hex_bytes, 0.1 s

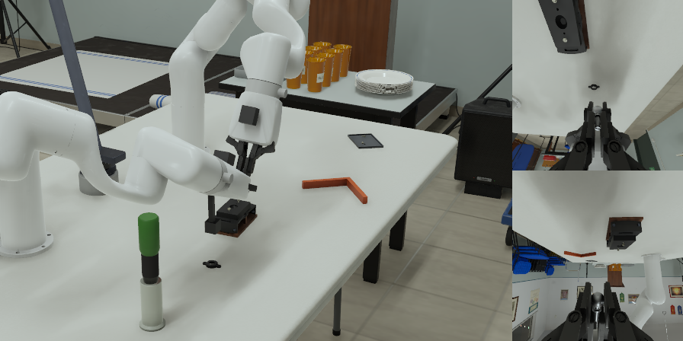R -29 632 1474, 34 50 80, -92 0 39, 17. L -11 594 1509, -21 91 -37, 91 4 -42, 7. Camera 786, 1 37 93, 100 -2 0

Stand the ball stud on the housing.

800800800800800800A44800800800800800800FF6
